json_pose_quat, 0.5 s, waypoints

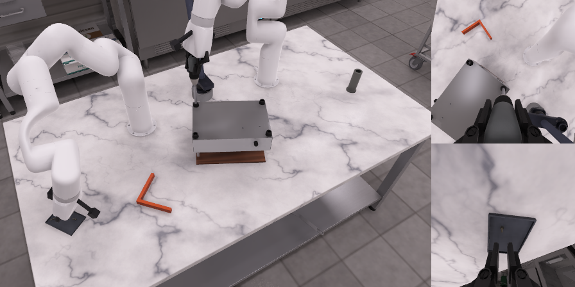R 368 -705 58, -25 -24 -94, 70 -72 0, 13. L 213 -136 351, 5 -28 -96, -99 -17 0, 36. Camera 1110 -552 1049, -58 33 -75, 49 87 0
{"right": {"position": [0.368, -0.705, 0.058], "rotation": [0.067, 0.913, 0.369, -0.161], "gripper": 0.013}, "left": {"position": [0.213, -0.136, 0.351], "rotation": [0.092, 0.757, -0.638, 0.111], "gripper": 0.036}}

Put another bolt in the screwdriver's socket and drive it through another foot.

{"right": {"rotation": [0.066, 0.913, 0.370, -0.160]}, "left": {"position": [0.209, -0.138, 0.351], "rotation": [0.092, 0.754, -0.641, 0.111], "gripper": 0.026}}
